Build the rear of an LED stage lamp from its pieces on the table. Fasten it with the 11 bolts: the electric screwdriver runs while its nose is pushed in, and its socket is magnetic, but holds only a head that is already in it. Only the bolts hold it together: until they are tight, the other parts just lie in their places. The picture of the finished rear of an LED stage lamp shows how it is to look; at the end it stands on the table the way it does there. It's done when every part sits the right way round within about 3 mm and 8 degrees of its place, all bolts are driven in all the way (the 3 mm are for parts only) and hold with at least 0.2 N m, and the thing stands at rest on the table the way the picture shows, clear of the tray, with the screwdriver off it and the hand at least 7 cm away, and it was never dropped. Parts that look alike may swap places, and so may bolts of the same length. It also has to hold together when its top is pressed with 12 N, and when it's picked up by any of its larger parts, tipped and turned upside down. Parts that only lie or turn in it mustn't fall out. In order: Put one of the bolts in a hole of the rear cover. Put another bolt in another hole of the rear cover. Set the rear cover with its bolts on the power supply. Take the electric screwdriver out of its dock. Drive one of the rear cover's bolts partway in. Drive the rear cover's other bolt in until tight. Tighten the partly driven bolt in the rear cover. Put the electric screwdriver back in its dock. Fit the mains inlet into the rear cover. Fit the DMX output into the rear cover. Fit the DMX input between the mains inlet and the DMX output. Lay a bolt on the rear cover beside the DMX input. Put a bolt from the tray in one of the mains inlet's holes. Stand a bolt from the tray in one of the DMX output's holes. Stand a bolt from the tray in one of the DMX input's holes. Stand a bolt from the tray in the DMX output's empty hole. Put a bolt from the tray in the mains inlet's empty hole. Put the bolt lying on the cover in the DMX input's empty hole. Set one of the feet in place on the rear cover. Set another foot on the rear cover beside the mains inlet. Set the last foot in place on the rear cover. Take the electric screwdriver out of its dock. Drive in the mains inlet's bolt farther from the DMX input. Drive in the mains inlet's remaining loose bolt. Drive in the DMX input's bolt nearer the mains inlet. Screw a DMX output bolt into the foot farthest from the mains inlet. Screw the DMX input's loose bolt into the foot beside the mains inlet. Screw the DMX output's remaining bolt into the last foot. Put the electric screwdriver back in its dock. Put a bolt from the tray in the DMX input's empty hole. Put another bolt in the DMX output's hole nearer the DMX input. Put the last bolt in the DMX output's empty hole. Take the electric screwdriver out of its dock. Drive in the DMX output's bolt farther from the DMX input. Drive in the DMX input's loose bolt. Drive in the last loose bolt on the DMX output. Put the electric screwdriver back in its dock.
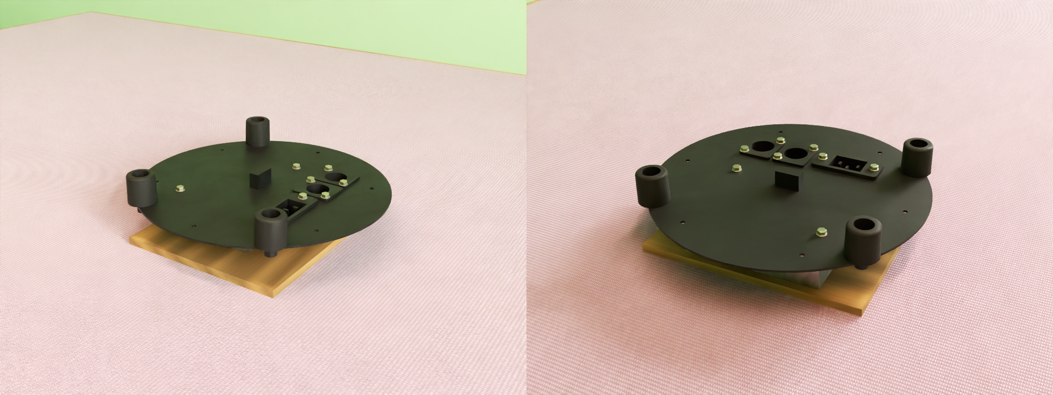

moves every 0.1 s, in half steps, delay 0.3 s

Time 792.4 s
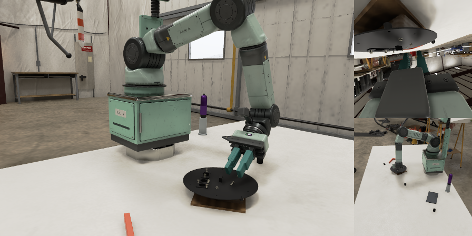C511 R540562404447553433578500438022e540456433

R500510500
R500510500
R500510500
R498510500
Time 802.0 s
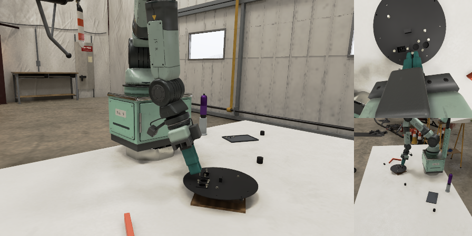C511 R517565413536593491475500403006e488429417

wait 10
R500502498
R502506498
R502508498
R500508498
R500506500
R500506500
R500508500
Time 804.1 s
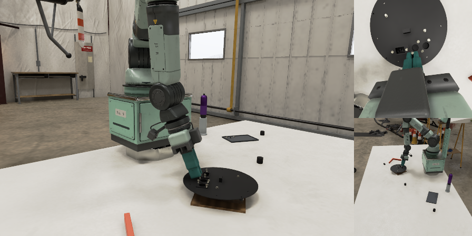C511 R517568412536593491475500403006e489432415

R500500500
hold
hold
hold
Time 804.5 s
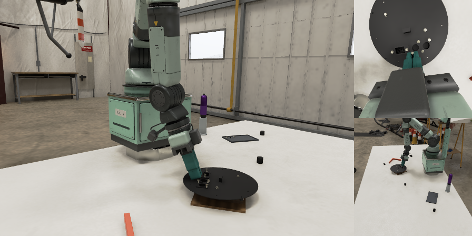C511 R517569412536593491475500403006e489433415

hold
hold
R500500500500500500514
R500500500500500500504
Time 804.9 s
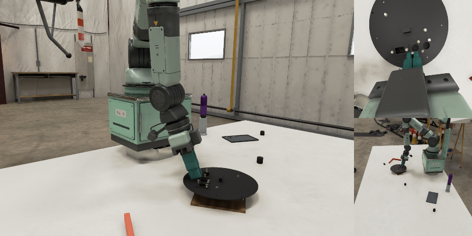C511 R517569412536593491475500403006e490433415

hold
hold
hold
hold
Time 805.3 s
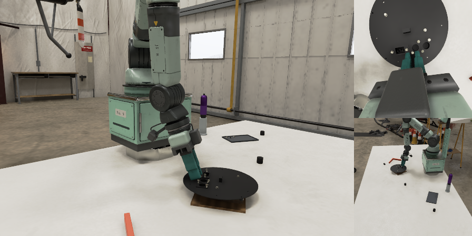C511 R517569413536593491475500403011e490433415

hold
hold
hold
hold
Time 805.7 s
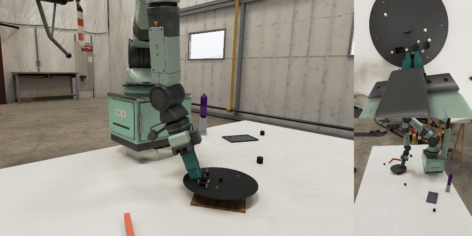C511 R517569412536593491475500403010e490433415

hold
hold
hold
hold
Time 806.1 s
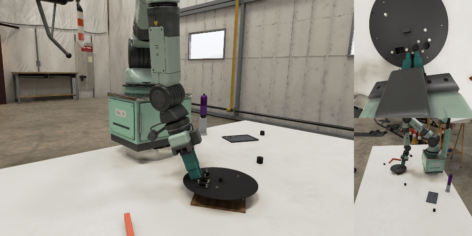C511 R517569412536593491475500403010e490433415

hold
hold
hold
hold
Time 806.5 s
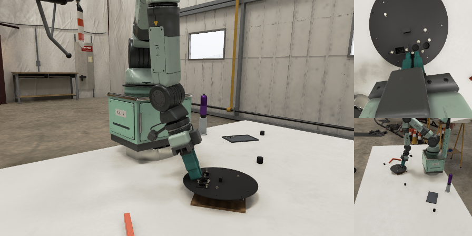C511 R517569412536593491475500403010e490433415

hold
hold
hold
hold
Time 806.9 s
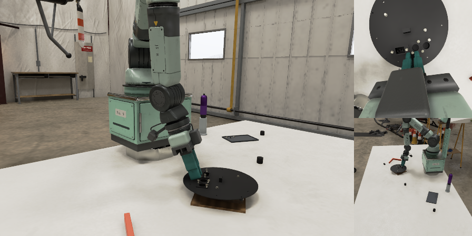C511 R517569412536593491475500403010e490433415

hold
hold
hold
hold
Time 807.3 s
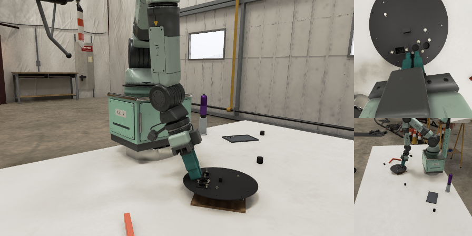C511 R517569412536593491475500403010e490433415

hold
hold
hold
hold
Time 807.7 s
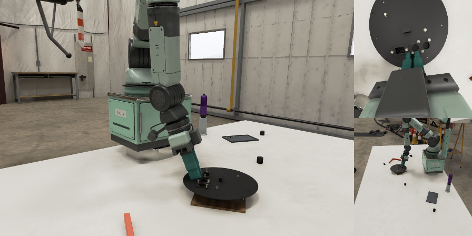C511 R517569412536593491475500403010e490433415

hold
hold
hold
hold
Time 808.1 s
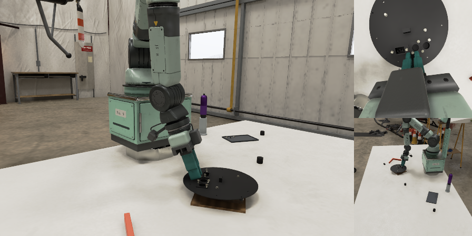C511 R517569412536593491475500403010e490433415

hold
hold
hold
hold
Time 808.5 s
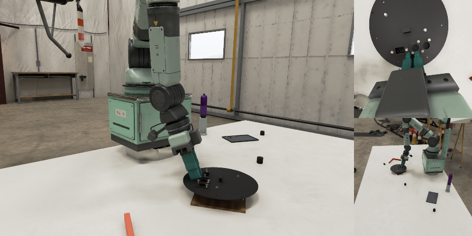C511 R517569412536593491475500403010e490433415

hold
hold
hold
hold
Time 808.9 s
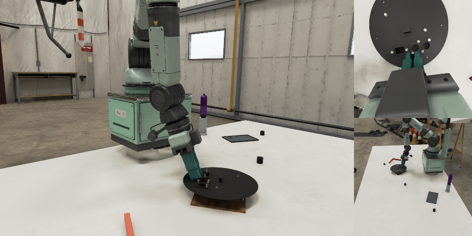C511 R517569412536593491475500403010e490433415

hold
hold
hold
hold
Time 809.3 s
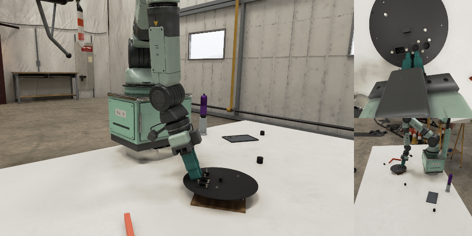C511 R517569412536593491475500403010e490433415

hold
hold
hold
hold
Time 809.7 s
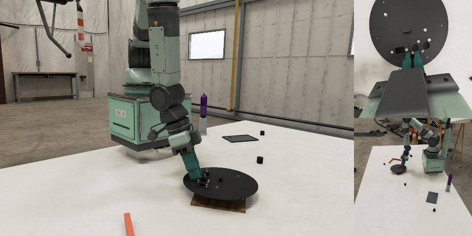C511 R517569412536593491475500403010e490433415

hold
hold
hold
hold
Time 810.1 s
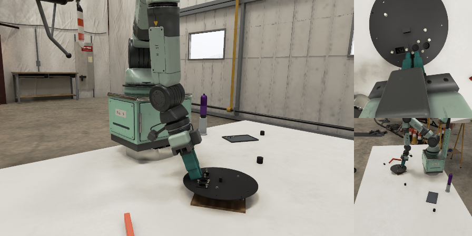C511 R517569412536593491475500403010e490433415

hold
hold
hold
hold
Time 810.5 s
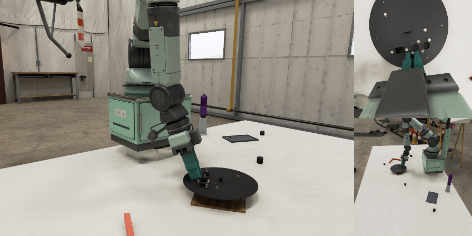C511 R517569412536593491475500403010e490433415

hold
hold
hold
hold
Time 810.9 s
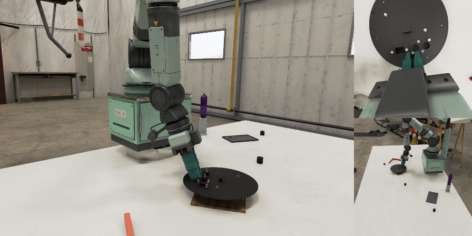C511 R517569412536593491475500403010e490433415

hold
hold
hold
hold
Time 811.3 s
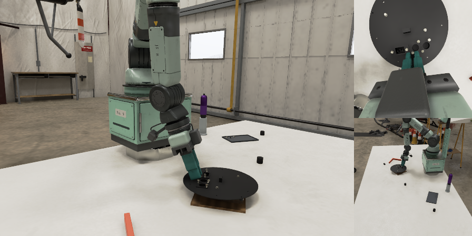C511 R517569412536593491475500403010e490433415

hold
hold
hold
hold
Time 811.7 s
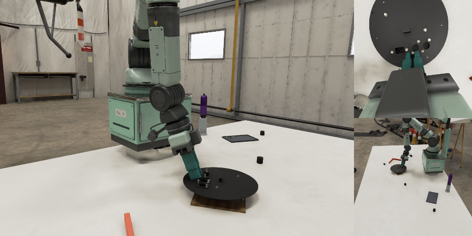C511 R517569412536593491475500403010e490433415

hold
hold
hold
hold
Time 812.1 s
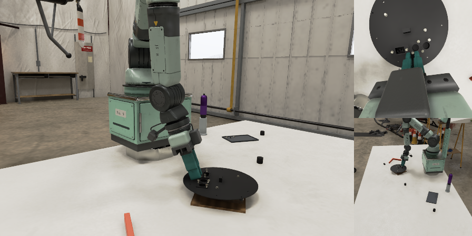C511 R517569412536593491475500403010e490433415

hold
hold
R500498500
R500492500
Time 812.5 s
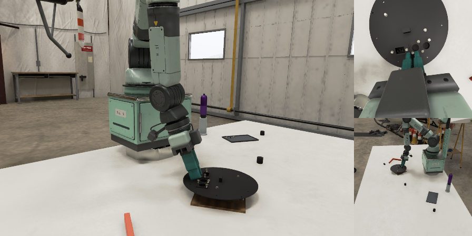C511 R517569412536593491475500403010e490433415

R500486498500502500523
R502480492500506500500
R503476484500512500500
R507476474500522498500
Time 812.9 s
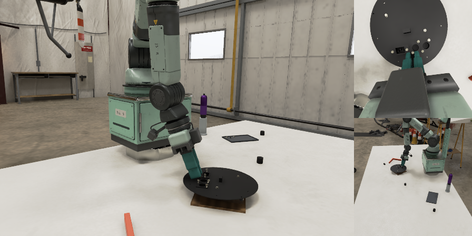C511 R517567412535593490474500403011e489431416

R509480466500528498500
R510486458500534500500
R512492453500538500500
R512496451498538498500
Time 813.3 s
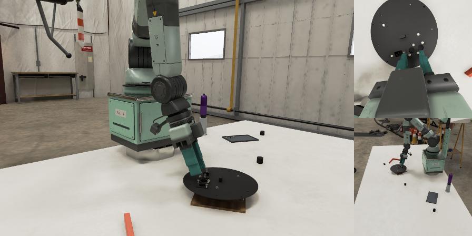C511 R519562406534593484458500409033e488427419

R510498452498538498500
R512498451500538500500
R512500451500538500500
R510502452498538500500
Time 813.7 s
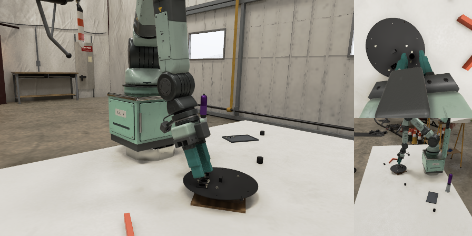C511 R521561397530592476437500422033e492427421

R508502454498538500500
R510502452498540500500
R510504452498540500500
R512506453498538500500
